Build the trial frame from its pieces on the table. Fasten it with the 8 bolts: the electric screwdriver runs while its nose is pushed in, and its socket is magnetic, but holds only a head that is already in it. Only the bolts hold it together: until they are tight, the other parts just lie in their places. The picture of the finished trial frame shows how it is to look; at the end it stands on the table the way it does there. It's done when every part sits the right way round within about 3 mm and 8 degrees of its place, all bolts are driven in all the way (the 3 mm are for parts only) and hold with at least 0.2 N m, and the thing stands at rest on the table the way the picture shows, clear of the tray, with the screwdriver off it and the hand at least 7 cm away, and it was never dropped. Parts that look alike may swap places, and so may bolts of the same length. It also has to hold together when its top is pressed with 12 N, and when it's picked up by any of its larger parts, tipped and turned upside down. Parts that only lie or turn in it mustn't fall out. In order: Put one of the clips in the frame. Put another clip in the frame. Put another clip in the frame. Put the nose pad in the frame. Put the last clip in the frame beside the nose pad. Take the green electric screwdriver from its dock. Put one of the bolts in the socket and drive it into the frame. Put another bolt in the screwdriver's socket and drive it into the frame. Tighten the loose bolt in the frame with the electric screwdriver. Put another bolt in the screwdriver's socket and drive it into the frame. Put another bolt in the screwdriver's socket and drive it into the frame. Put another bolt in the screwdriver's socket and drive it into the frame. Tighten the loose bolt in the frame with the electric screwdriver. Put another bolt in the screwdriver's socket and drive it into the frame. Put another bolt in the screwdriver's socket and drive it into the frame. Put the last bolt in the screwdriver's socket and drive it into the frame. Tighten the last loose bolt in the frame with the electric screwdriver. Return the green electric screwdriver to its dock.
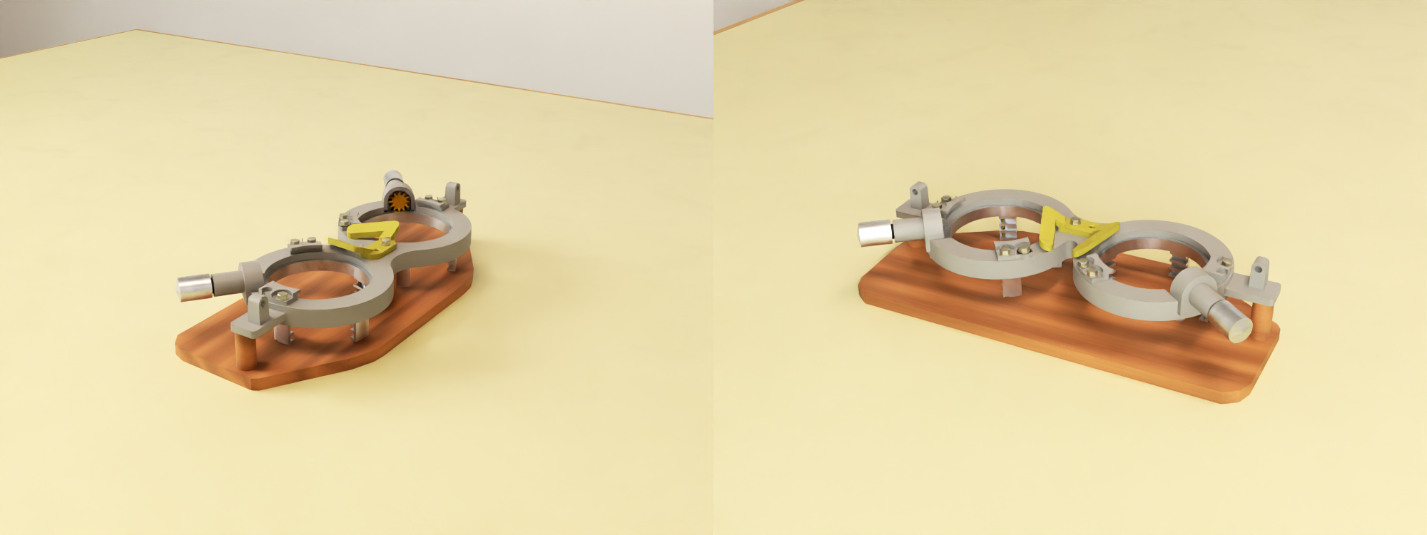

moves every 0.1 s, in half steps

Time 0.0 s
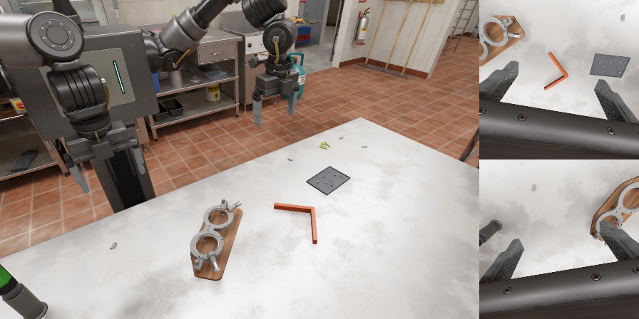C536 R427593362500600500585500553110e371513338 L524583417500600500585500553110e510492475

hold
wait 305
R498500499 L500500497 B500500495
R489500495500502500500 L496500485500502500500 B500500484
R475500487500506500500 L486500464500506500500 B500500469
R461500479500510500500 L477498445500510500500 B500500456
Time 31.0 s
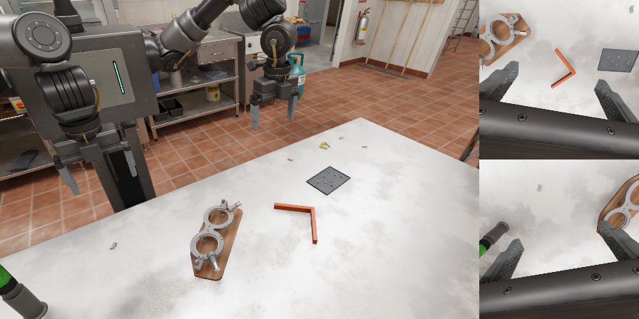C536 R420593359500600500588501548110e363513337 L521584407500600500588500547110e510492465

R455500478501512498500 L472496440501512498500 B500500445
R456500484501512498500 L471498443501512498500 B500500436
R463500489500510500500 L473498456500510500500e489506460 B500500432
R475500497 L480498473e501514474 B500500429
R484498502500504500500 L487500484500504500500 B500500428
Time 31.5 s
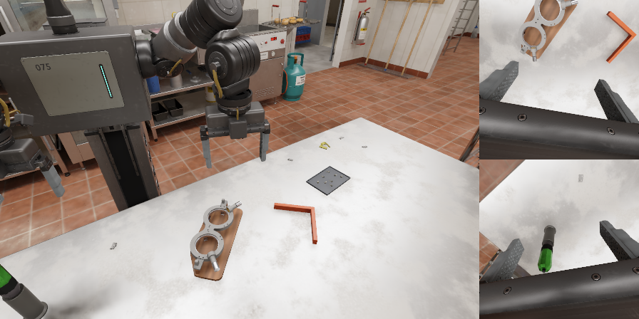C536 R386594348500600500598500519110e323513341 L497583365500600501598500518110e501492421

B500500432
R502500501500500500500 L503500503498500499500 B500500437
R515500499500496502500 L513500515498496502500 B500500448
R528498501500492502500 L530500527500494502500e518496527 B500500459
R540498501500490500500 L544500534500492500500 B500500472
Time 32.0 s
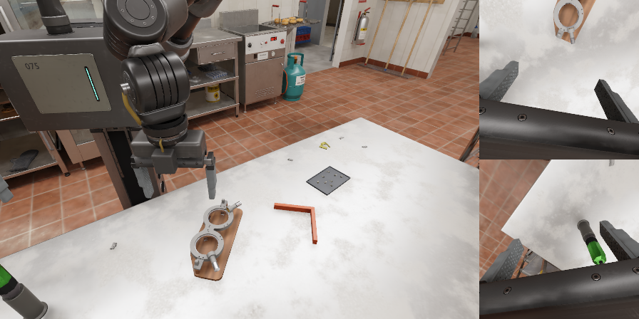C536 R359594348500600500600500496110e300513355 L470583338500600500600500495110e491492396

R546498499500490500500 L548500539500488500500 B500500487
R549500496500490500500 L550500543500488500500 B496500497
R542500497500490500500 L545502538500490500500 B486500501
R528498502500492500500 L530498528500494500500e518496526 B474500501
R511494509 L510494521500496500500 B463500500
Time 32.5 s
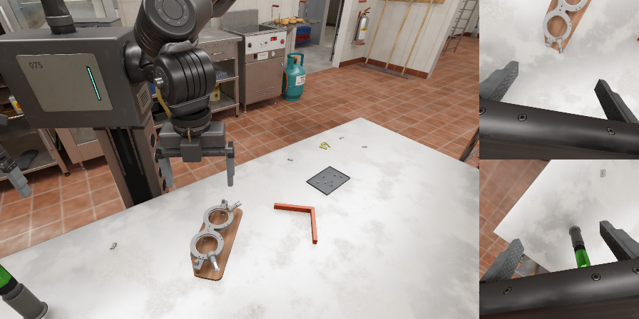C536 R367594351500600501600500502110e308513362 L479584348500600501600500501110e498492408

R499496508 L499492512 B453500500
R496498506498500500500 B446500499
B440500499
L502502500 B436500500
L504498506 B437500500
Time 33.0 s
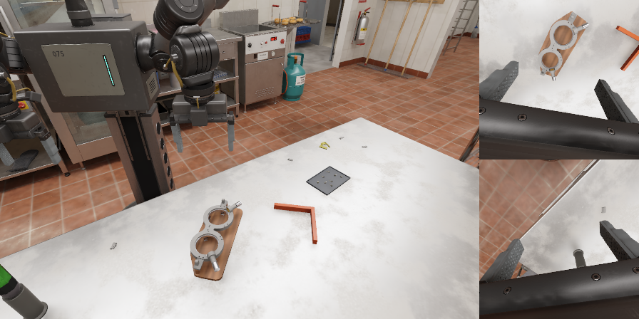C536 R367594384500600500600500503110e308513392 L478584382500600501600500502110e497492438

B438500500
B443500499
B450500500
L498502496500500500500 B460500500
R502502494 L500504494 B471500500
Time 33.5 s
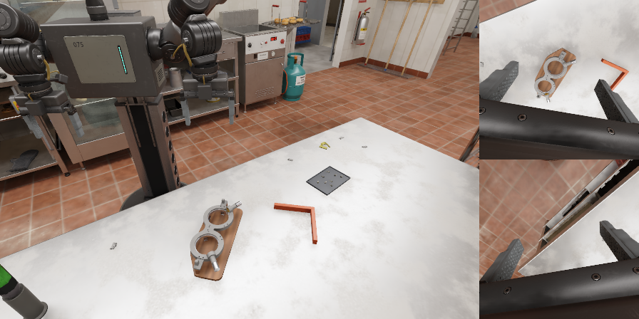C536 R366593414500600500600500503110e307513421 L477583412500600500600500502110e496492468

B482500500
hold
R502502494 L502502498 B500500506
R510502495500498500500 L510502505500498500500 B501500515
R522502500500494500500 L524502520500494500500 B500500525
